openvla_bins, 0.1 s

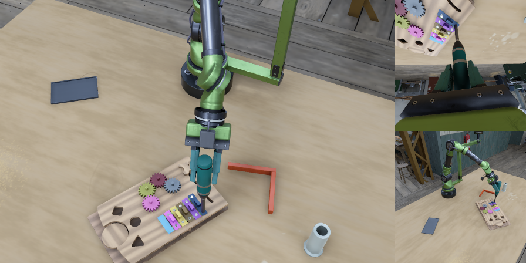R 15 100 952, -9 96 25, 99 11 -6, 37. Camera 993, 0 -63 -78

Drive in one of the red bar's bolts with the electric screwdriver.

128 128 128 128 128 128 1
